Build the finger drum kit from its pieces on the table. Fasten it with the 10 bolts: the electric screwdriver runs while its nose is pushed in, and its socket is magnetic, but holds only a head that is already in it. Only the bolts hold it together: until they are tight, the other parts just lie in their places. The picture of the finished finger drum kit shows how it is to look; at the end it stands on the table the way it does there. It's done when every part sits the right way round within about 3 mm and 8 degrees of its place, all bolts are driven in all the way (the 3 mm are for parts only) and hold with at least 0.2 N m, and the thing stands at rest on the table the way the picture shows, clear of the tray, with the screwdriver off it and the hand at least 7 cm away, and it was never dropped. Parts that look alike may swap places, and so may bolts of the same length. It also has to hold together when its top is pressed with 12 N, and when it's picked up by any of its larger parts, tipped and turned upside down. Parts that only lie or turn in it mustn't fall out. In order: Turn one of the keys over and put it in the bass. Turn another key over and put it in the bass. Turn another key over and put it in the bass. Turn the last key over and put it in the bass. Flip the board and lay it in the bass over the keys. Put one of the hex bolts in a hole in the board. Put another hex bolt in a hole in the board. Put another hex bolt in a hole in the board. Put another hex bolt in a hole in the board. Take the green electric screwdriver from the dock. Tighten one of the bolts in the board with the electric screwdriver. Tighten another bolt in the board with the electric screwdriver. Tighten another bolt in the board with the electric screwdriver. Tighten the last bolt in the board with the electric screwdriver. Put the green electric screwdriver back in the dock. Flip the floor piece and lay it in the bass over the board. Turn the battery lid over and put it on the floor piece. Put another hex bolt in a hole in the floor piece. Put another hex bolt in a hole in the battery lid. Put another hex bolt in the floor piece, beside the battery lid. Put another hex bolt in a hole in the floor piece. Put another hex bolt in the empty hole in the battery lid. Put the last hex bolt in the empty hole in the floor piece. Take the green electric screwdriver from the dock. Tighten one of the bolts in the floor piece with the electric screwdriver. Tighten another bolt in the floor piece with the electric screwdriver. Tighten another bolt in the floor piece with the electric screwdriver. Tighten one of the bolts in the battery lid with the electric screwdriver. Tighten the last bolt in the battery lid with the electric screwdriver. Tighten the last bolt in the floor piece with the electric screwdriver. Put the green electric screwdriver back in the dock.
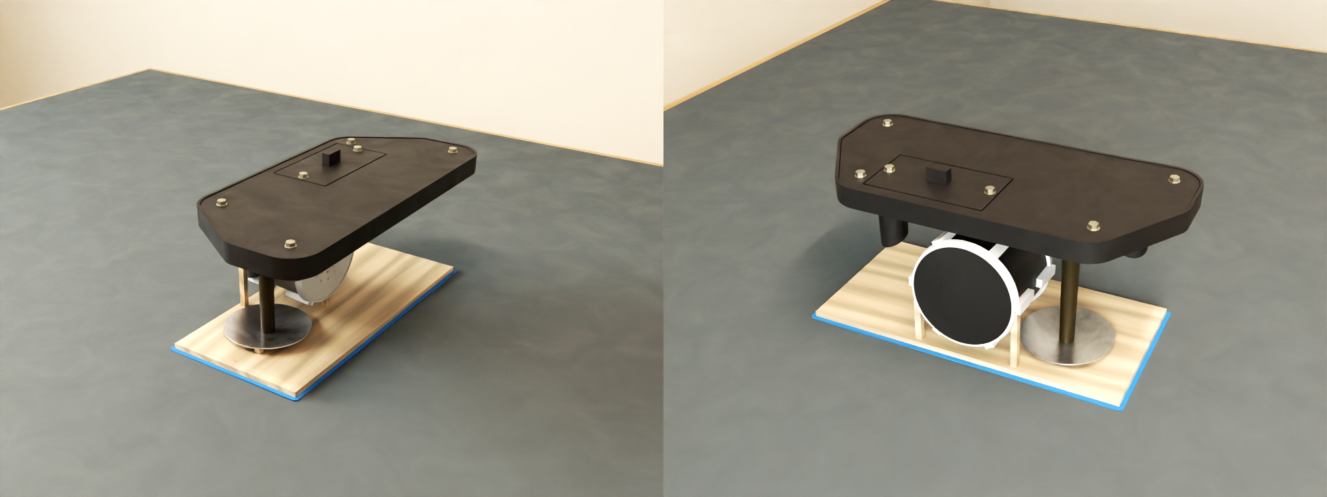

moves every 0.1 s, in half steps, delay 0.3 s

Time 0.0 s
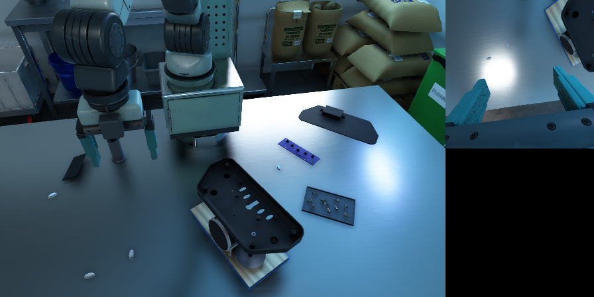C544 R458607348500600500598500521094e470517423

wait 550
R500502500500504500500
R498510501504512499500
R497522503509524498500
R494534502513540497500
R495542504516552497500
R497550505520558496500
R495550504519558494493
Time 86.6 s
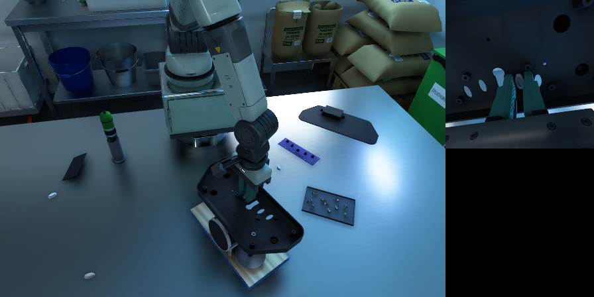C544 R520664371499600500440499580015e490536400

hold
R500500500500500500485
hold
hold
hold
hold
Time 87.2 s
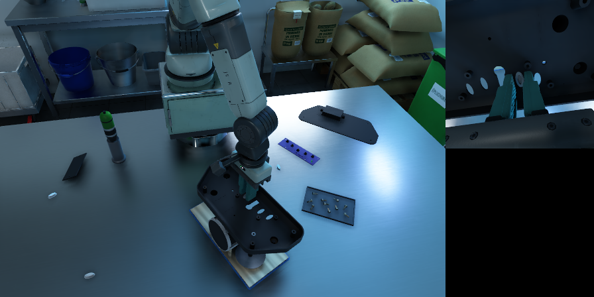C544 R520662371500600500440500580015e490535401

R500504500
R500510500
R501512502
R500512500
R500516500
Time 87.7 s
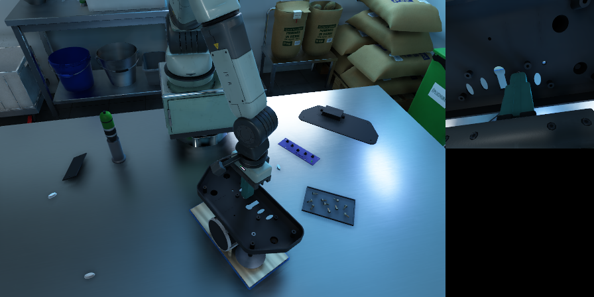C544 R520663371500600500440500580000e490535401

R498518501
R498518501
hold
hold
hold
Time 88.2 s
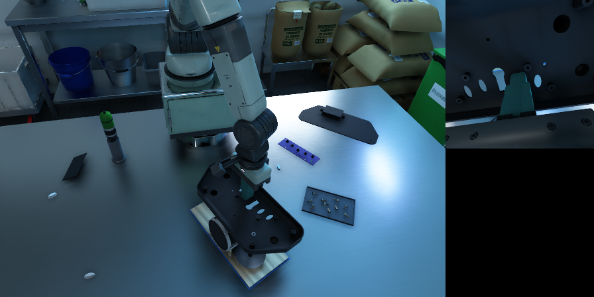C544 R520664371500600500440500580000e490536400

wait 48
R498512501
R498494501
R500474503500504503514
R509456516496522511508
R516454531494538518514
R520468538492548525500
R522482542492552528506
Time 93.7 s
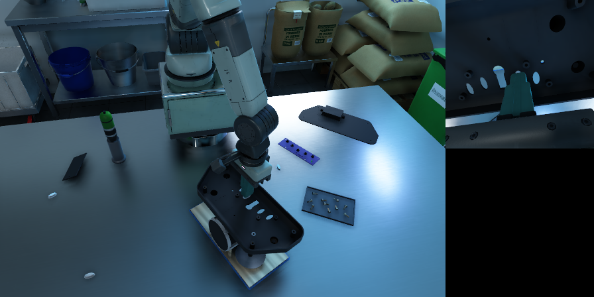C544 R520660371498600499443499582000e490534402

R525488545493552529500
R525490545496554529509
R523492543498552528500
R525494545501552528500
R525494547505552527500
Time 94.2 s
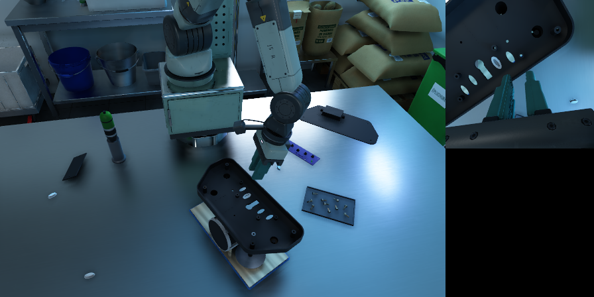C544 R526654382473596499486497599023e509529414

R526498549508554528500
R528502552509554526500
R528510552514552525505
R530522554515552524500
R531534552518552521500
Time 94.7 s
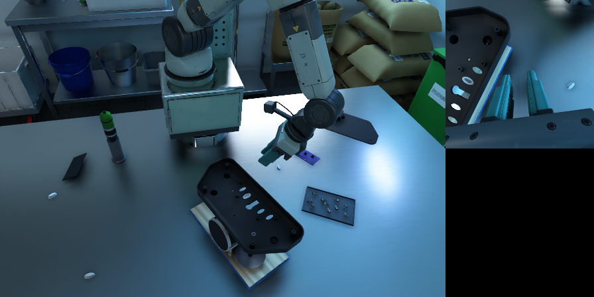C544 R533652395454586521536497593023e523536416

R534548552520552520497
R536558551521552519500
R536568551524552516500
R536574548524552513500
R536576546522550513500
